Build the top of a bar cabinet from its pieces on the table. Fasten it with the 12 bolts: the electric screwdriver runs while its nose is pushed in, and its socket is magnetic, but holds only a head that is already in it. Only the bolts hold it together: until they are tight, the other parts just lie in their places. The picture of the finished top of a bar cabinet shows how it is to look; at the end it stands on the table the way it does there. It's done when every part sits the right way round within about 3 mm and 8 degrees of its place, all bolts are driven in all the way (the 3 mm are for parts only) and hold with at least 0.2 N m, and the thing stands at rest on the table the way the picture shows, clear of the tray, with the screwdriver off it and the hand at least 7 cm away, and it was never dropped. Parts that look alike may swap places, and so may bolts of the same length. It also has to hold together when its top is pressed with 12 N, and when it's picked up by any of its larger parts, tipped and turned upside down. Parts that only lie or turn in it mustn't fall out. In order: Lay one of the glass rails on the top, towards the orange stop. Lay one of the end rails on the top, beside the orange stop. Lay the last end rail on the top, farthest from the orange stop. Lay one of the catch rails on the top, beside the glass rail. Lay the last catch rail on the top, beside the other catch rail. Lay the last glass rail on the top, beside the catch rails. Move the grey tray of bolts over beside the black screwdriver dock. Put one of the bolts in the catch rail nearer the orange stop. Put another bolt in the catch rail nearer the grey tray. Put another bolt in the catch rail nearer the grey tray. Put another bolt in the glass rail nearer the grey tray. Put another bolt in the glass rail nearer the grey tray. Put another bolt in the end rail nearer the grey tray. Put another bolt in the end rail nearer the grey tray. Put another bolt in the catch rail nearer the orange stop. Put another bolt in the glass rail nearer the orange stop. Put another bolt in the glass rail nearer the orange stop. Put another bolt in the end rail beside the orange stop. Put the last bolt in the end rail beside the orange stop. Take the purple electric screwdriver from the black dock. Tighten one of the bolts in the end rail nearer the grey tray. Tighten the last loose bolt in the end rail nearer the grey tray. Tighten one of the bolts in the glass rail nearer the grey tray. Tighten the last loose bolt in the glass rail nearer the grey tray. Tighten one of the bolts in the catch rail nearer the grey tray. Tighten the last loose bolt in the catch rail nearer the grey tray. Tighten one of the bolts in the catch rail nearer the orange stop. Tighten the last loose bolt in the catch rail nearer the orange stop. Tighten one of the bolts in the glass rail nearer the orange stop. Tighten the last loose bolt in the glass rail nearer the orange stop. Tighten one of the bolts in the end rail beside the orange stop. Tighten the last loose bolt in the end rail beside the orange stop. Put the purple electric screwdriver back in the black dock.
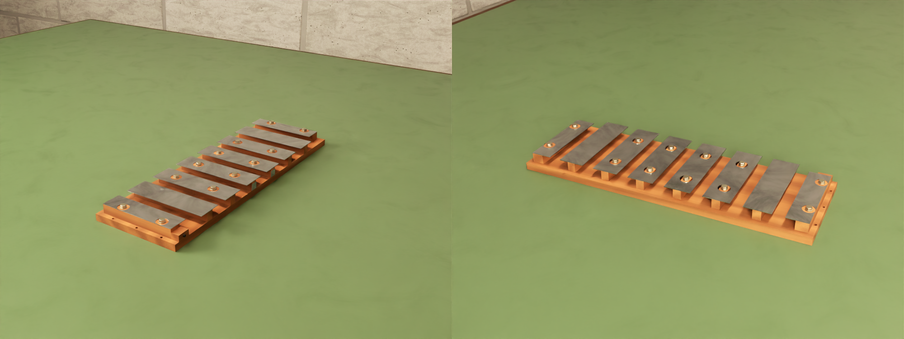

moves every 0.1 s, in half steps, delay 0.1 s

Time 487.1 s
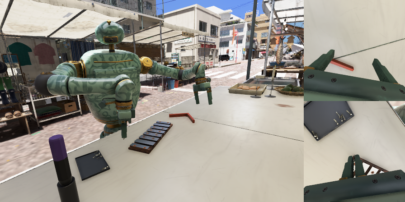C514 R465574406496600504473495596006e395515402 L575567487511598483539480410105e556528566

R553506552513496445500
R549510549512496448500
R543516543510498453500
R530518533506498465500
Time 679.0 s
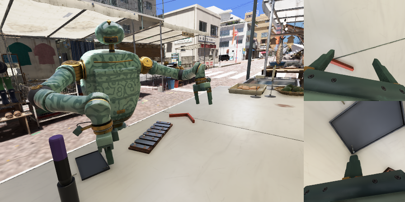C514 R456586375507600503472499596000e387526404 L575567487512598483539480410105e556528566

hold
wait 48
R500502500498502501500
R500506500498504501500
R498508501500504500500
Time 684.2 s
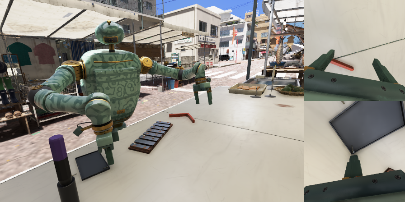C514 R456586375507600502473500596000e387526404 L575567487512598483539480410105e556528566

R498508501
R498506501
R500506500
hold
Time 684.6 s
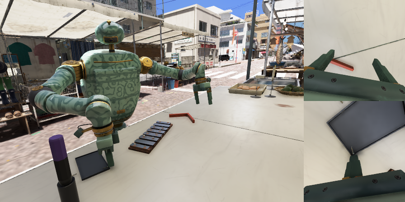C514 R456588375507600502474500597000e387527404 L575567487512598483539480410105e556528566

hold
R498498501
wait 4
R496498501498500501500
R494498500
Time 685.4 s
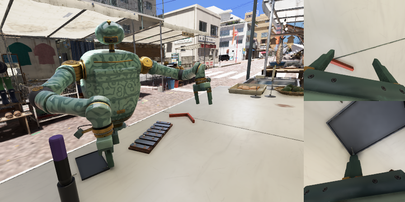C514 R456588375507600502474500597000e386527404 L575567487512598483539480410105e556528566

R493500498
R490500497499498498500
R486498497
R486498497500496500500
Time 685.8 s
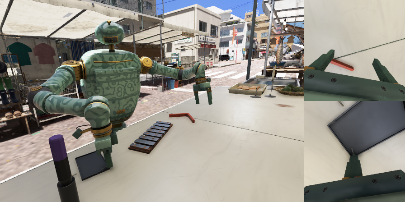C514 R454588375507600501474501596000e384527404 L575567487512598483539480410105e556528566

R486500497
R486500497500496500500
R488498496500496500500
R486498497500498500500
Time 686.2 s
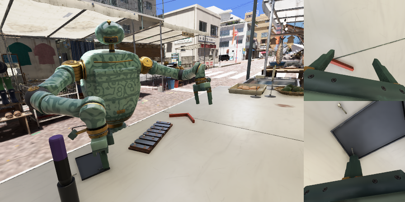C514 R451588374507600501471501596000e382527404 L575567487512598483539480410105e556528566

R486500497500498500500
R488500496500496500500
R488498496500496500500
R486498497500496500500
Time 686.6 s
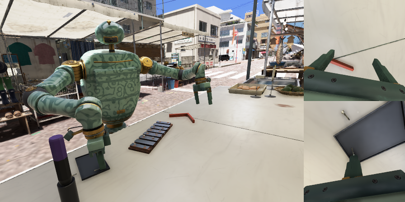C514 R448588373507600501469501595000e380527404 L575567487512598483539480410105e556528566

R486500497
R486500497500496500500
R486498497
R486498497500496500500
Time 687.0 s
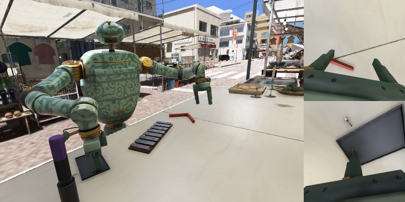C514 R445588372507600501466501594000e378527404 L575567487512598483539480410105e556528566

R488500496
R488500496500498500500
R490498497500498500500
R496496500500498500500
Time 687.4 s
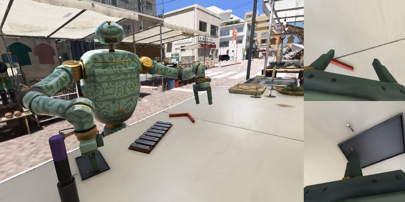C514 R442588371507600502464501593000e375527404 L575567487512598483539480410105e556528566

R500494500
R500492500498500505500
R498490501494500513514
R496492500491500525508
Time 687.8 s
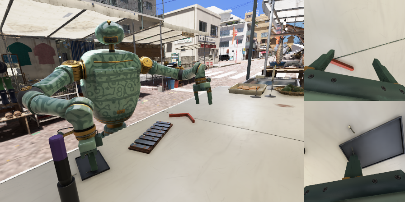C514 R442587371504600500463501593000e377526404 L575567487512598483539480410105e556528566

R493496498486500536504
R491496499485500538500
R490496497483500539503
R490496497484500541500
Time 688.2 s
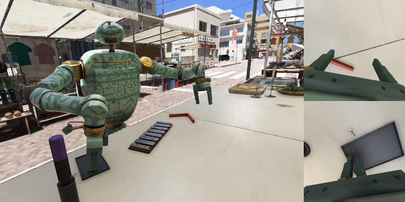C514 R441586371482598492463501593010e385524403 L575567487512598483539480410105e556528566

R490496497484500541500
R492496497484500541500
R493498498484500541500
R496496500483500539500
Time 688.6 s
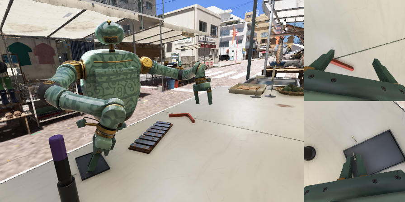C514 R439586370453586481463501593013e398522404 L575567487512598483539480410105e556528566

R496496500484500536500
R496496500488500530500
R496496500491498521500
R498498501495498510500
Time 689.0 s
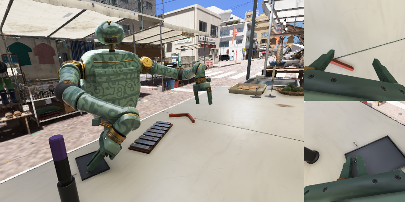C514 R438585369431566472463501593013e413524409 L575567487512598483539480410105e556528566

R500500500499500503500
hold
hold
R499498503
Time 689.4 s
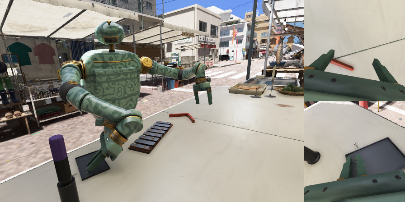C514 R438585369429564471462501593013e414524409 L575567487512598483539480410105e556528566

hold
hold
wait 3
R498502501
R498506501
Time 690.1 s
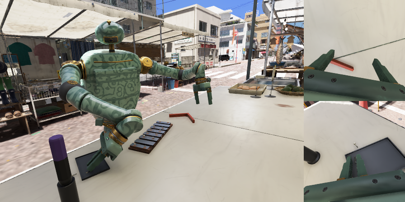C514 R438585369429564471462501593013e414524409 L575567487512598483539480410105e556528566

R498508501
R500508500
R500508500
R500506500
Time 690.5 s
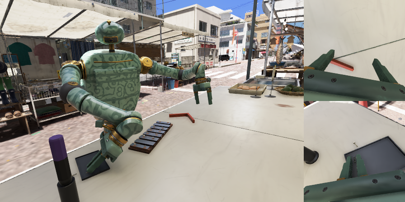C514 R438587369429564471463501593013e414525410 L575567487512598483539480410105e556528566

R500506500
R501508502
R498500501
hold
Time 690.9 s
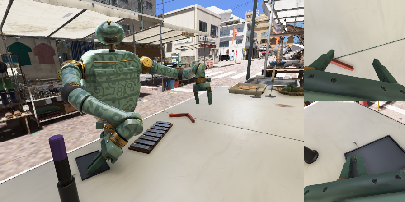C514 R438587369429564471462501593013e415526410 L575567487512598483539480410105e556528566

hold
hold
hold
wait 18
R498500501500500500487
